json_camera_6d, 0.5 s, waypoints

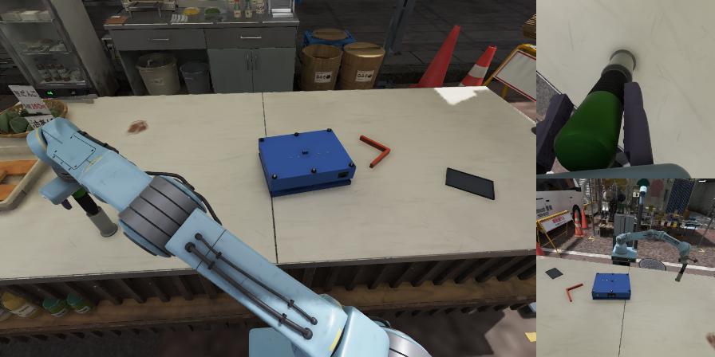R -478 31 674, -30 54 79, 45 -65 61, 48. Base. Camera 673, 0 -70 -72
{"arm": {"position": [-0.478, 0.031, 0.674], "rotation": [-0.843, -0.536, 0.045, 0.447, -0.652, 0.612], "gripper": 0.048}, "base": [0.000, 0.000, 0.000]}

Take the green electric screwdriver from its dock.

{"arm": {"position": [-0.479, 0.033, 0.672], "rotation": [-0.844, -0.535, 0.045, 0.447, -0.653, 0.611], "gripper": 0.000}, "base": [0.000, 0.000, 0.000]}
